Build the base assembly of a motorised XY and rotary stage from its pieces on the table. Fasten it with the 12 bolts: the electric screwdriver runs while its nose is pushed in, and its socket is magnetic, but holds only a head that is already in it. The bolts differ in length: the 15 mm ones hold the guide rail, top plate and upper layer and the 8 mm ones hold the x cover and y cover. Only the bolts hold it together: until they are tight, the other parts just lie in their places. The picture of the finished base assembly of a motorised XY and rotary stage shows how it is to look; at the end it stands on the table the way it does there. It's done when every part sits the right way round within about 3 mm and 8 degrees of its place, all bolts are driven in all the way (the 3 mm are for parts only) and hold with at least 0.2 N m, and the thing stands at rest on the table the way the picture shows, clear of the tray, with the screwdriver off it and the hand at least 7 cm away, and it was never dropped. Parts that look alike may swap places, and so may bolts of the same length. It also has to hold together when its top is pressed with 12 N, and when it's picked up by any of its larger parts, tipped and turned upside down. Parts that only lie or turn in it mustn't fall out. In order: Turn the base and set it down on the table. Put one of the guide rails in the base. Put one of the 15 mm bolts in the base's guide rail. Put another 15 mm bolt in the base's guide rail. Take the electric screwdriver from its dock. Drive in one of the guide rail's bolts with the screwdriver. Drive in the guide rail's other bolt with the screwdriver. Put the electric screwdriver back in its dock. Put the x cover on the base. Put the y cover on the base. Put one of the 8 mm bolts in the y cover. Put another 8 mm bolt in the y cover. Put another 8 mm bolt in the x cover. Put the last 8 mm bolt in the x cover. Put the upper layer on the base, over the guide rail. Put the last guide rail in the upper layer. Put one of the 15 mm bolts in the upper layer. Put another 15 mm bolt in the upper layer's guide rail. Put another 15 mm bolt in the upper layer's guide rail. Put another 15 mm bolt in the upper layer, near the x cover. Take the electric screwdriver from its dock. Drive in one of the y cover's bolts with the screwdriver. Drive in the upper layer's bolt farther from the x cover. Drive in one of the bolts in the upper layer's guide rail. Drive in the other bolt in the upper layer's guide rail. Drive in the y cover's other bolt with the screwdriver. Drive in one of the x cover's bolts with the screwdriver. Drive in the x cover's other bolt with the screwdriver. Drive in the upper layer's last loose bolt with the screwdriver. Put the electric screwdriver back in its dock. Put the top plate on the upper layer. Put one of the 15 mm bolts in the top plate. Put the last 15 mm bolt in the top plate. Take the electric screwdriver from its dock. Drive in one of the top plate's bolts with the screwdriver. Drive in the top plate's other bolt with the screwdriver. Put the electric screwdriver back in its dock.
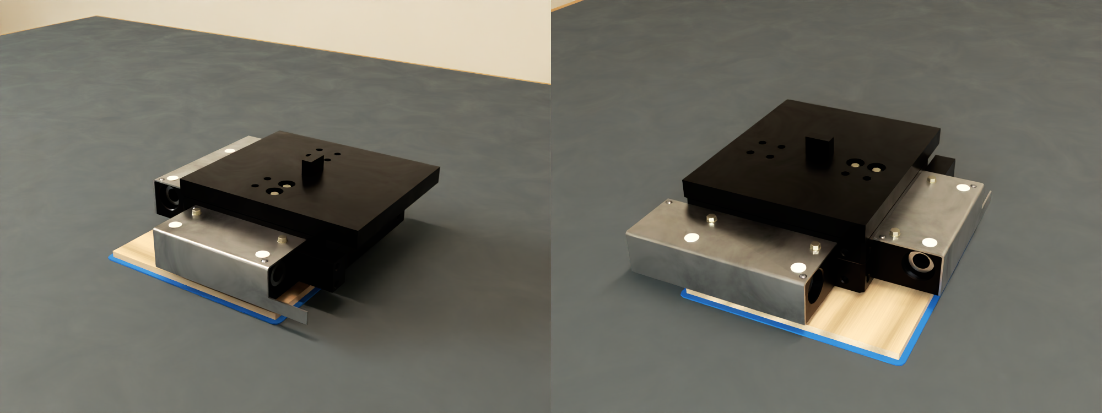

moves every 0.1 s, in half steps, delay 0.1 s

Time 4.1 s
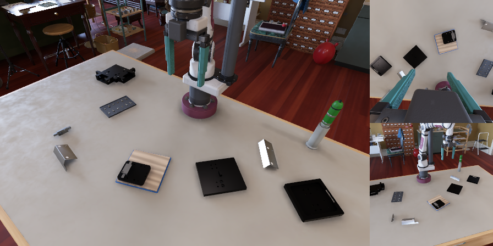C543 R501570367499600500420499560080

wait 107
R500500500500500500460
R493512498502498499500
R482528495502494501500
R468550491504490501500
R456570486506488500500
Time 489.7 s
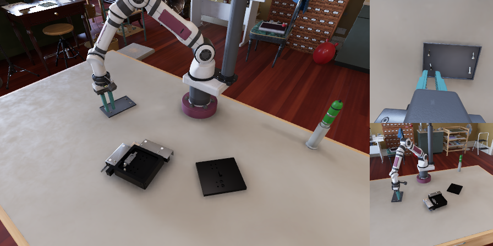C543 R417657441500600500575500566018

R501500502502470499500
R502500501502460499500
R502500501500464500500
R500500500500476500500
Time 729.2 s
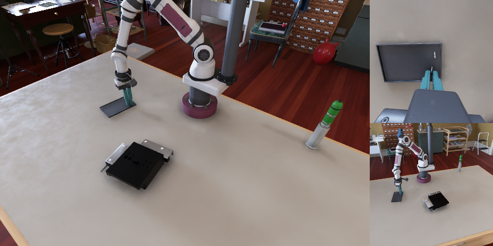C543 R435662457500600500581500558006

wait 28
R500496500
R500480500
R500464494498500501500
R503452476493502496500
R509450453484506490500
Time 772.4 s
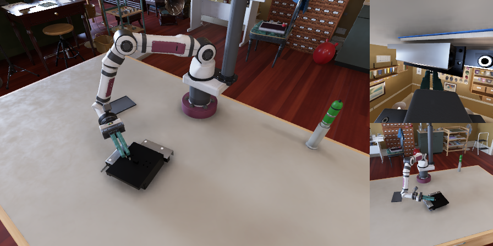C543 R452644365554514417584498554006

R499496498499500496500
R500498500499500498500
hold
hold
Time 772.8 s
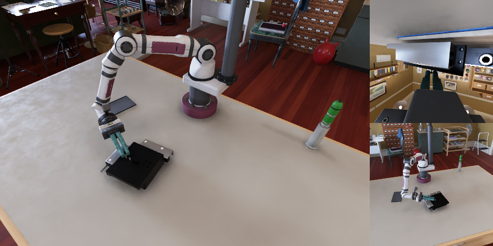C543 R452643364554513417584497554006

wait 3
R500500500501500502500
R500500500497498505500
R500500500498498507500
hold
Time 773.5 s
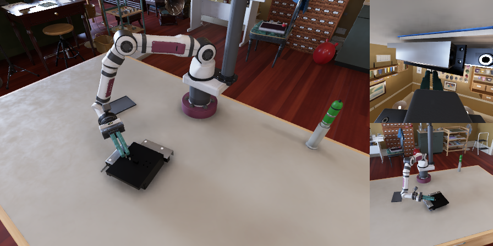C543 R452643364554513417584499555006

hold
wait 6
R500502500
hold
R500502500
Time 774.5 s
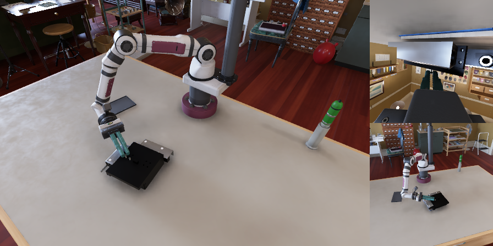C543 R452643364554514417584500555006

R500502500
R500504500
hold
hold
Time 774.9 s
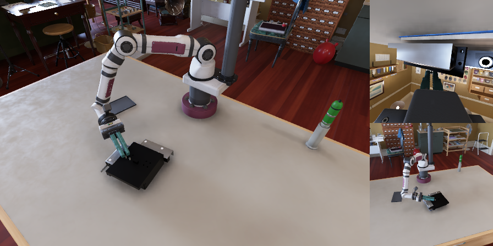C543 R452644364554514417584500555006

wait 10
R500500500502500499500
R502496501506502498500
hold
hold
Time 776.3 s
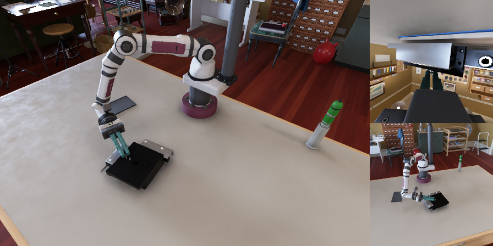C543 R453643365553515417584498554006

hold
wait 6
R500502500
hold
R500502500
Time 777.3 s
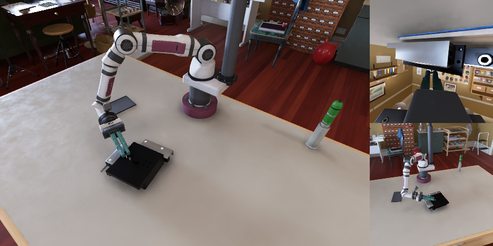C543 R453643365554515417584498554006

R500502500
R500502500
R500502500
hold
hold
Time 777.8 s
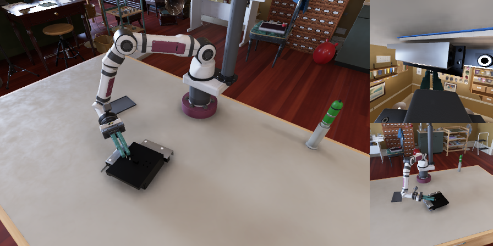C543 R453644365554515417584498554006

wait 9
R500500500
R499496498498498501500
hold
hold
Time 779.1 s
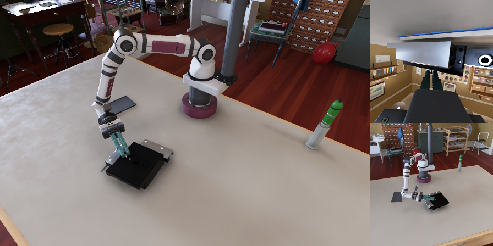C543 R453643364554514417584499555006

hold
hold
hold
R500498500
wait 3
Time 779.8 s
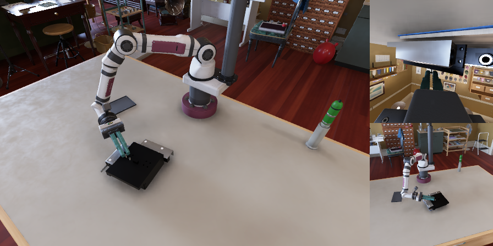C543 R453643364554514417584499555006

R500502500
hold
R500502500
R500504500
hold
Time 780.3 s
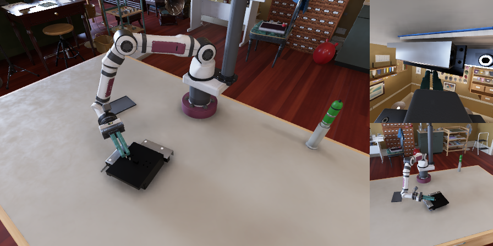C543 R453644364554514417584499555006

hold
R500502500
hold
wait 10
R500498500
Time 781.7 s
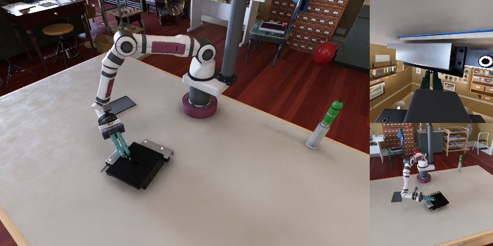C543 R453644364554514417584499555006

R498494501498502501500
hold
R498498501498500501500
hold
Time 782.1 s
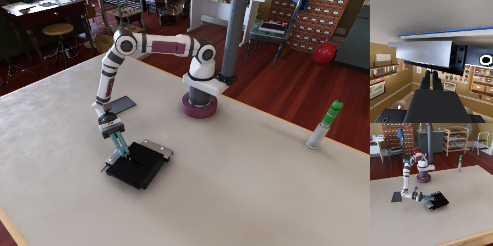C543 R452643364554513417584500554006

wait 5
R500502500
hold
hold
hold
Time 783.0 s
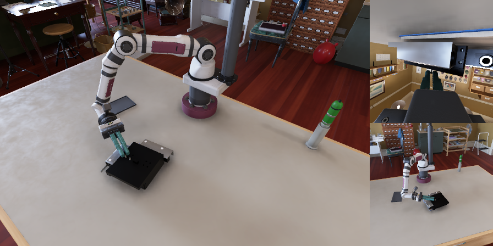C543 R452643364554513417584500554006

hold
R500502500
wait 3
R500502500
hold
hold
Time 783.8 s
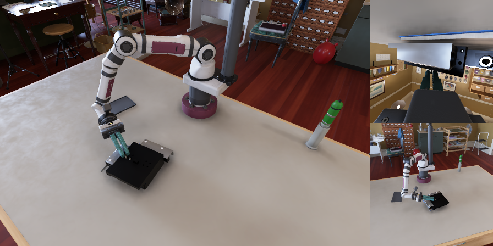C543 R452644364554513417584500554006

hold
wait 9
R500502500
hold
hold
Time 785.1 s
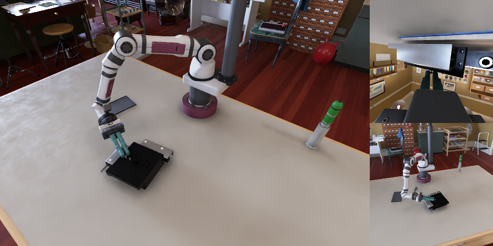C543 R452644365554513417584500554006

hold
hold
hold
hold
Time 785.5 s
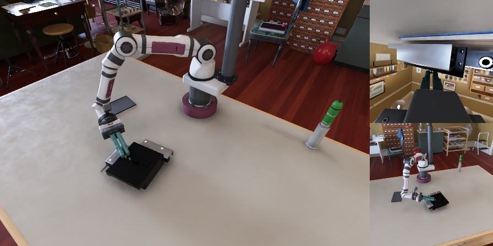C543 R452644365554513417584500554006

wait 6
R502500499
R502496501502500501500
R503494503
R501496502502498501500
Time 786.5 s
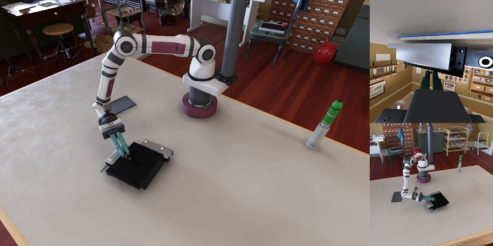C543 R453643365554514417584500554006

hold
R500500500500500500500
hold
hold
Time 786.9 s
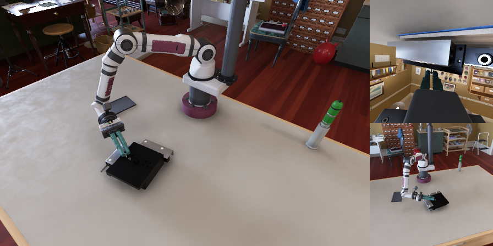C543 R453643365554515417584499555006

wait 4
R500502500
hold
R500502500
hold
hold
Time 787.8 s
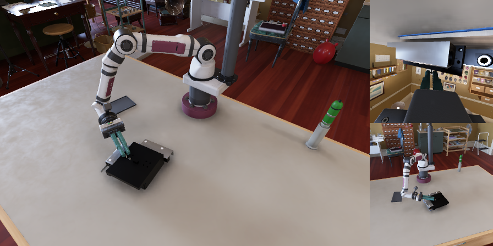C543 R453643365554515417584500555006

R500502500
hold
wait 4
R500502500
hold
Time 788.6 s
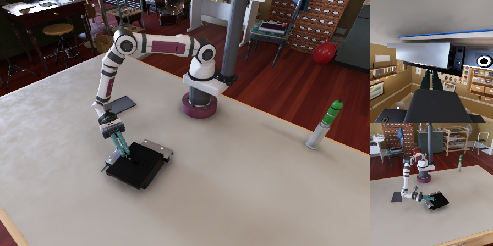C543 R453644365554515417584500554006

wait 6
R502500499
R502496499503500497500
R501494498505500494500
R501496498
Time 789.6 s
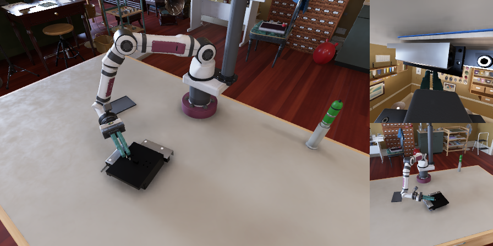C543 R453643365554515417584498554006

hold
hold
hold
hold
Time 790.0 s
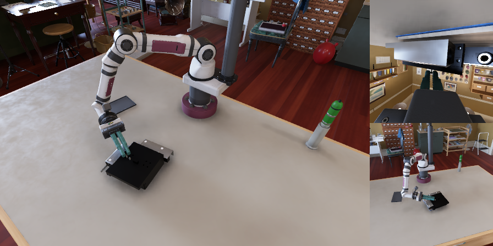C543 R453643365554515417584496554006

hold
hold
hold
R498500501498502501500
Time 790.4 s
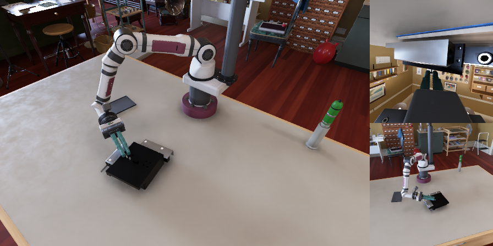C543 R453643365554515417584497554006

hold
hold
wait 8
R500502500
hold
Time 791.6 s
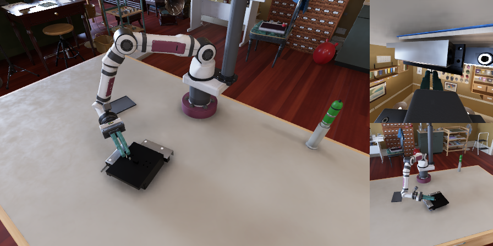C543 R453643365553515417584497554006

R500502500
hold
hold
R500502500
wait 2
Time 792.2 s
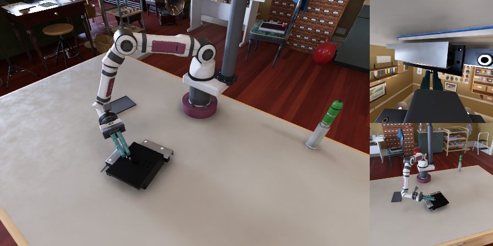C543 R453644365553514417584497554006

hold
hold
hold
hold
hold
hold
hold
hold
hold
hold
R500502500
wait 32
R500498500
R500484500
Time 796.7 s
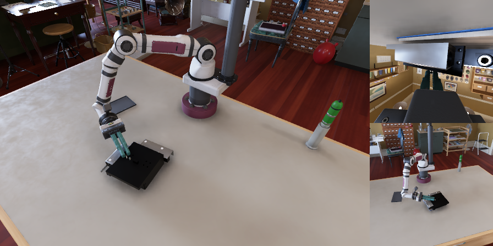C543 R453644365553514417584497554006

R497470505501498504500
R493468517502496514500
R485476534502492529500
R479494555505486544500
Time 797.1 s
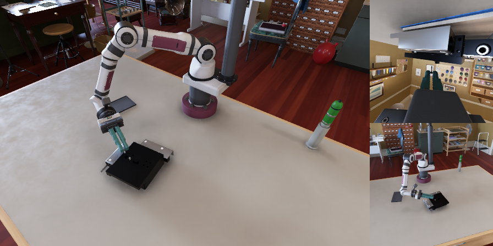C543 R451638368553522418583506556006

R471510568509480556500
R467516575512476559500
R463518578514472560500
R463520578514470560500
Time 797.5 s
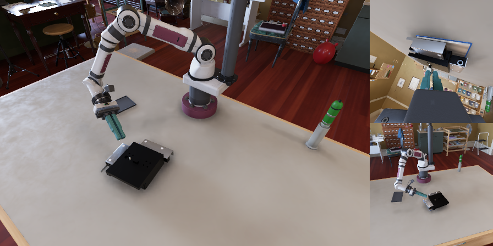C543 R443641386549553431561535571006

R465520578516466560500
R466520580518464557500
R464520580518460553500
R462520581520458550500
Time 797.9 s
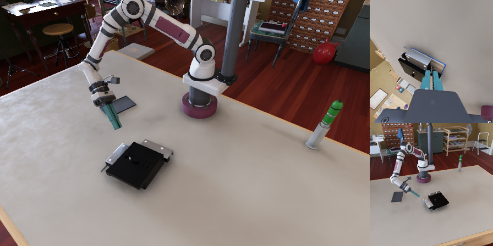C543 R436645403538578451523543587006

R463518583522456550500
R463520585521454548500
R463522585522452544500
R461522585523448541500
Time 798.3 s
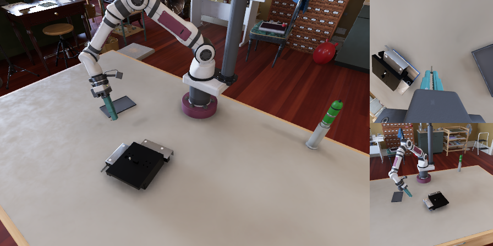C543 R429649419524593471485533593006

R459518586524448539500
R458518588526446536500
R460520588525446532500
R468524573520456523500
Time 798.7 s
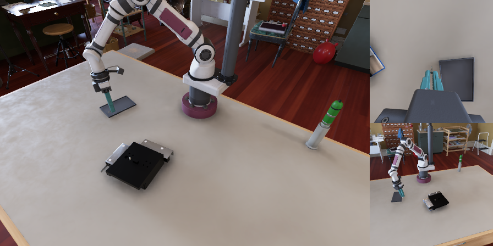C543 R419653439504600494441507580006

R476530551515468516500
R488536529511482509500
R497536511
R501524502
